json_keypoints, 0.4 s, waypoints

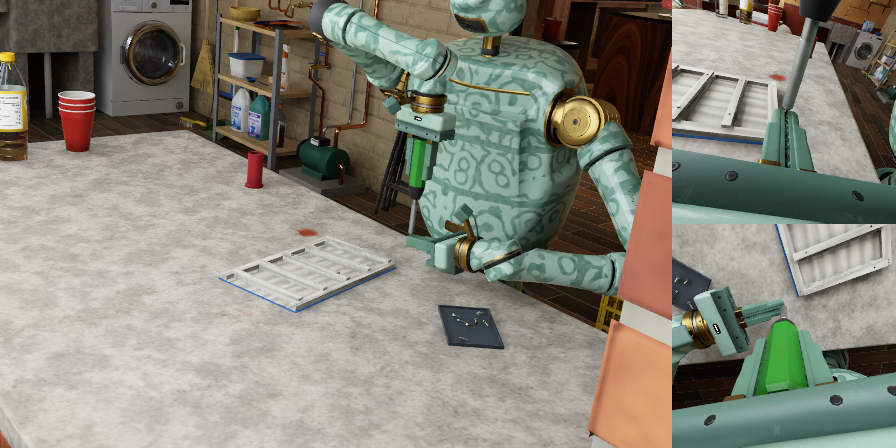R 397 61 978, 0 0 -100, -1 -100 0, 31. L 398 70 836, 0 -99 -15, -100 0 0, 2. Base. Camera 1642 1023 1415, -69 -64 -34, -70 70 9
{"right": {"points": [397.6, 61.2, 1097.7, 397.3, 85.9, 977.6, 397.0, 35.3, 977.8]}, "left": {"points": [397.9, 189.2, 853.1, 387.5, 70.4, 835.7, 409.1, 70.5, 835.7]}, "base": [0.0, 0.0, 0.000]}

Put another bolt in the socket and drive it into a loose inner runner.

{"right": {"points": [398.0, 61.4, 1092.8, 397.6, 81.3, 972.7, 397.3, 40.6, 972.9]}, "left": {"points": [397.9, 189.1, 853.5, 388.3, 70.4, 836.2, 408.3, 70.4, 836.2]}, "base": [0.1, 0.0, 0.000]}
